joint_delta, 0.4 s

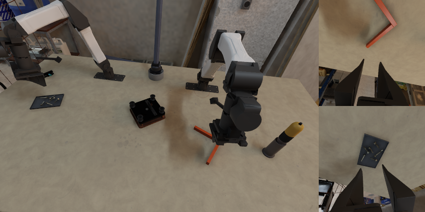R joints -39 13 89 66 91 0, 321 -517 126, 16 -15 -98, 64 77 -1, 50. L joints -3 35 57 70 92 3, 509 328 129, 30 5 -95, -11 99 1, 38. Camera 841 160 618, -68 -11 -73, -17 99 1

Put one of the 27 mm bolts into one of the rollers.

R500500500502500499491
